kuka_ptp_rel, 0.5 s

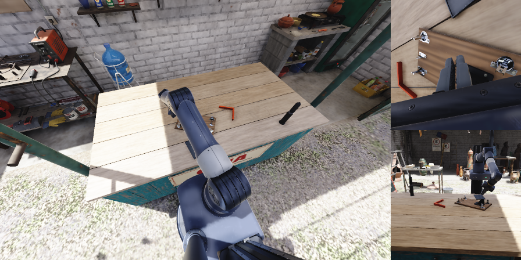R joints -10 81 37 -22 91 20, 602 14 864, -39 -45 -80, -3 88 -47, 6. Torso joints 590. Base. Camera 10 132 1604, 54 -18 -82, -31 -95 0

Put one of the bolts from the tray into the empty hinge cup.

PTP_REL {A1 1.52, A2 -0.62, A3 -2.32, A4 3.49, A5 -5.14, A6 15.18}
GRIP(0.1)
